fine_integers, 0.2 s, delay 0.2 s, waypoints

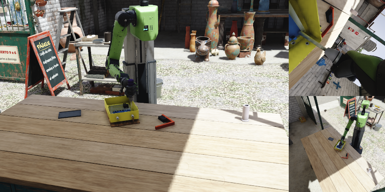R 580 -311 957, 79 -61 -5, 60 79 -7, 0, tips 36 65 101, 19 34 73, 6 33 72, -9 30 66. Base. Camera 2179 -751 1590, -88 30 -37, 34 94 -3
57960,-31102,95663,4707,15800,-5575,0,3647,6547,10133,1936,3441,7264,558,3334,7173,-891,2995,6582,0,0,0

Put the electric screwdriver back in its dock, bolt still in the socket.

58038,-31024,95846,4777,15802,-5505,0,3356,7177,9808,2245,4529,5453,523,4519,5705,-996,4306,5288,-17,0,-11
